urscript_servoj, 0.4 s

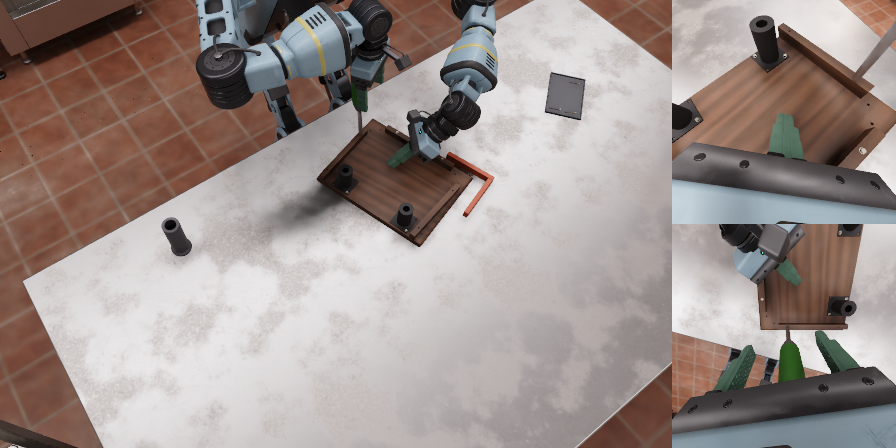R joints 121 32 -84 117 -90 93 -125, 441 -95 957, 8 3 -100, 49 -87 1, 84. L joints 100 7 -91 57 -59 59 -95, 543 -90 793, -24 -66 -71, -81 54 -23, 0. Torso joints 387. Base. Camera 1117 -696 1961, -39 29 -88, 59 81 1
servoj([2.1063, 0.5609, -1.4660, 2.0334, -1.5689, 1.6243, -2.1888]) # right
rq_move(60) # right
servoj([1.7493, 0.1273, -1.5866, 1.0028, -1.0375, 1.0249, -1.6528]) # left
rq_move(255) # left
set_torso([0.387])
set_base([0.000, 0.000, 0.0000])

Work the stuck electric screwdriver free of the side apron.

servoj([1.7485, 0.1262, -1.5869, 1.0015, -1.0378, 1.0248, -1.6532]) # left
rq_move(254) # left
set_base([0.000, 0.000, 0.0002])
